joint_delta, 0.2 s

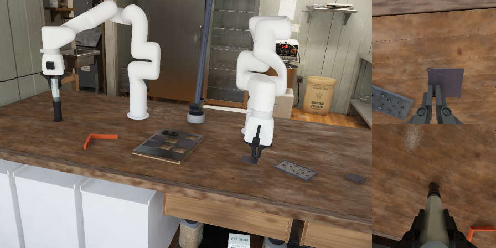R joints 14 -15 -67 127 -16 60 114, 298 -690 203, 0 0 -100, -37 93 0, 34. L joints 16 11 -20 128 6 42 -12, 522 364 96, 0 0 -100, -6 -100 0, 5. Camera 1652 373 604, -91 -24 -35, -27 96 5

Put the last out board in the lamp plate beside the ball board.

R500500500500500499500466 L544468510540483492653495
